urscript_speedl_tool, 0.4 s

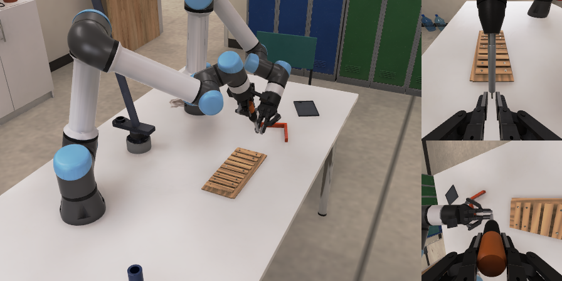R 130 791 1531, 28 84 46, -39 54 -74, 32. L 189 936 1637, -37 65 -67, -88 -1 48, 14. Camera 1013, -1 52 85, 100 2 0

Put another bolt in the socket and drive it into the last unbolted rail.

speedl(in_tool([-0.001, 0.002, -0.016, 0.00, 0.00, 0.00]), a=5) # right
rq_move(211) # right
speedl(in_tool([-0.002, -0.001, -0.012, 0.00, 0.00, 0.00]), a=5) # left
rq_move(213) # left
